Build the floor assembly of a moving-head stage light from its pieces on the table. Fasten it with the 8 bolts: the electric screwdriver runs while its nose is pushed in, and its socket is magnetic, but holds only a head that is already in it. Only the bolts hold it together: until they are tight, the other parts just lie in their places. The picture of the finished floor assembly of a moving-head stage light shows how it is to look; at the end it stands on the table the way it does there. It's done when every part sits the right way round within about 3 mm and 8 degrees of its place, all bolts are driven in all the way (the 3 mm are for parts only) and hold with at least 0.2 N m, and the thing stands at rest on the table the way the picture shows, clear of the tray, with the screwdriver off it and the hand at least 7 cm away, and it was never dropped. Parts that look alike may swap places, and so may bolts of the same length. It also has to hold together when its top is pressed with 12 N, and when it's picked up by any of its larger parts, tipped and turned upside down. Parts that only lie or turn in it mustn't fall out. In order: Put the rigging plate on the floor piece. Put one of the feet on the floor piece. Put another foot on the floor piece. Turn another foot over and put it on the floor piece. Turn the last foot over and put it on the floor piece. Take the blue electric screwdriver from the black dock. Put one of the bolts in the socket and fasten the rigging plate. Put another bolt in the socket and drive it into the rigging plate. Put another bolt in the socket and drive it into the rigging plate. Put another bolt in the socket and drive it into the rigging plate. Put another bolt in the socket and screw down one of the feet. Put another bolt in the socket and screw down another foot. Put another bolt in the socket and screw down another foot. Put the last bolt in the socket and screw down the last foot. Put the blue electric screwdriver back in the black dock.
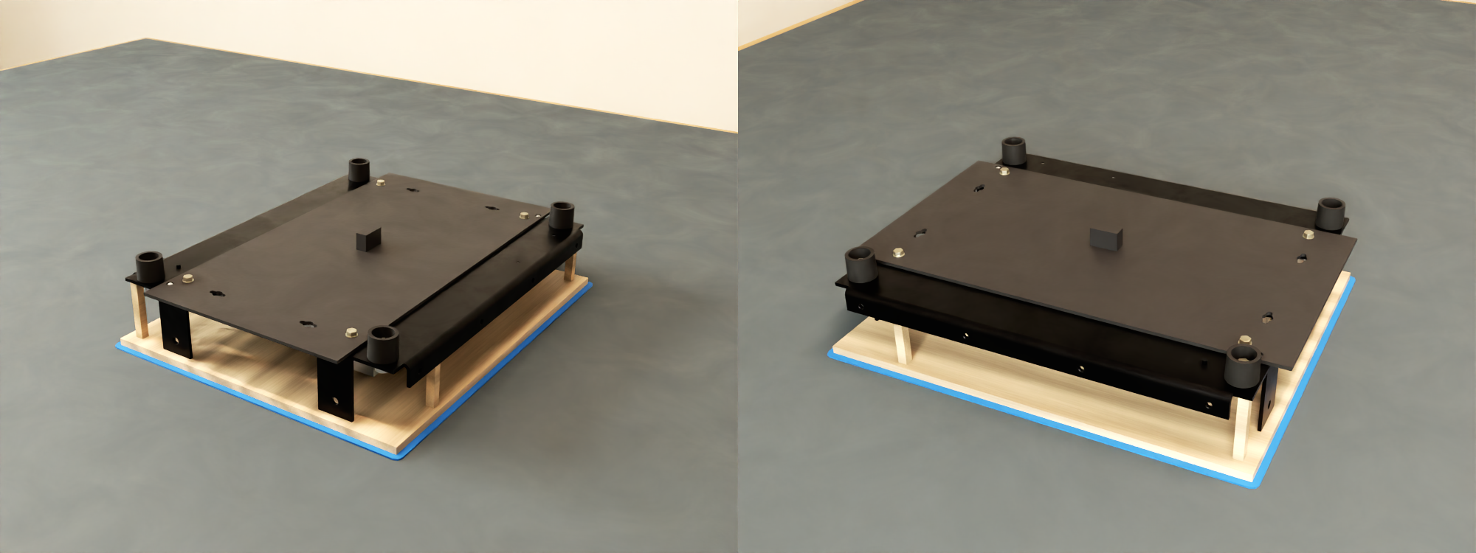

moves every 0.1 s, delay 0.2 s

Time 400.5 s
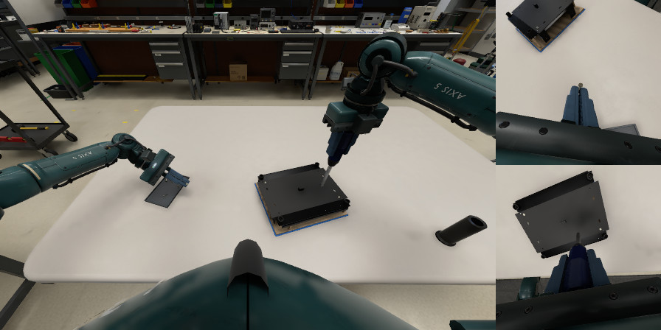C546 R556576334500600500598500518029e613540287 L450620342578561486452545425002e387561280 E500545

R453493504 L531494497472490480500e514521507
R453494504 L531494498473492481500
R452494504 L531494498476494484500
R452494503 L530496497482497488500
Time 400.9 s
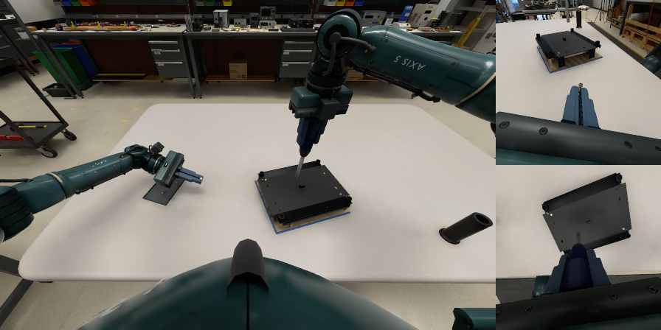C546 R535570336500600500598500518029e600532297 L464615340595528484478520405002e392569282 E500545

R451495503 L529498497488499492500
R453498504 L525500498494499496500
R452499505 L523500498
R452501504 L517500498
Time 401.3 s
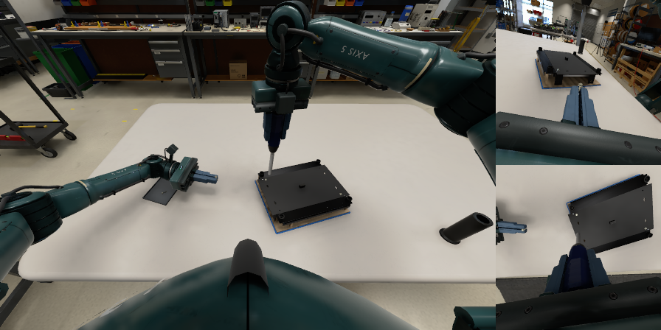C546 R514568337500600499598500518029e582530305 L476614339598508483483500401002e399576284 E500545

R453503504 L511500498
R458505503500500501500 L506500499500500500500
R464506502
R473506502
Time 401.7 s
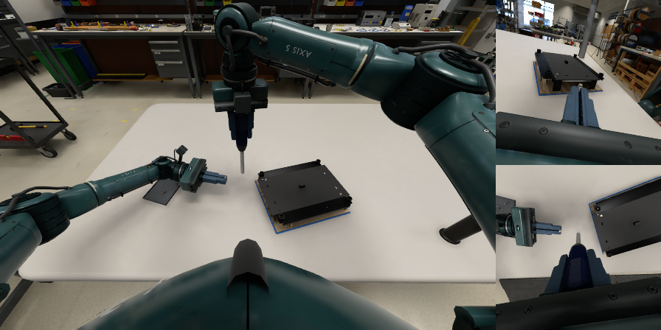C546 R494569339500600499598500518029e563529308 L483614339598507484484500401002e401578285 E500545

R482505501
R491502501
R497500500
R500499500
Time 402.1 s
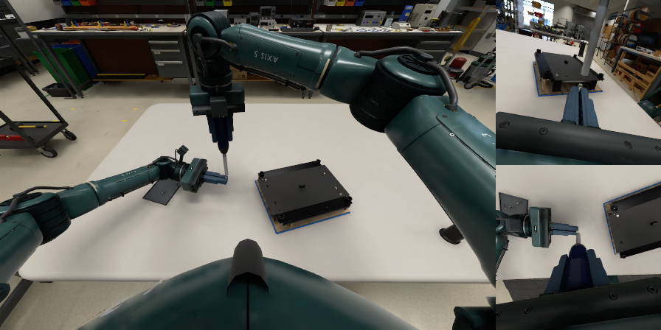C546 R484572339499600499598501518029e551529308 L483613339598507483483500401002e401578285 E500545

hold
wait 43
R500502501
R501506501
R501508501
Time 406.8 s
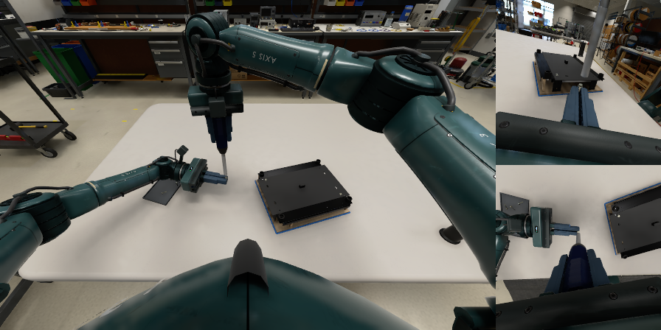C546 R483572339499600499598501518029e550529308 L483613339598507483483500401002e401578285 E500545

R500507500
R500505501
R500502502
R499500501
